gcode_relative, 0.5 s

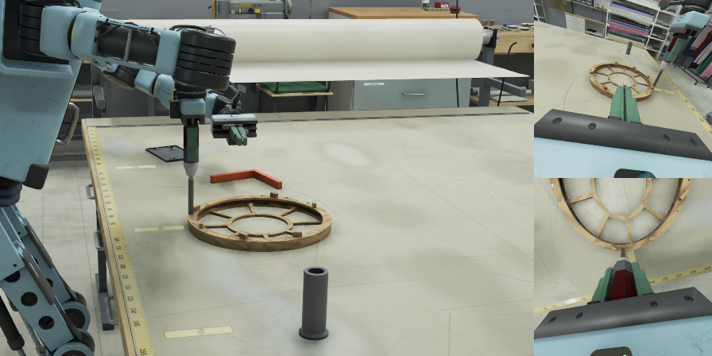R 330 -161 160, 0 0 -100, -9 -100 0, 32. L 494 71 125, -2 -99 -14, -100 2 0, 2. Base. Camera 29 -1913 620, 25 93 -28, 97 -25 2

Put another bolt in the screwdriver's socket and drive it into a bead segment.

T1 G91 G1 X0.0 Y0.0 Z0.0 A0.0 B0.0 C0.0 S0.0
T2 G91 G1 X0.5 Y-11.7 Z-1.3 A0.0 B0.0 C0.0 S0.0
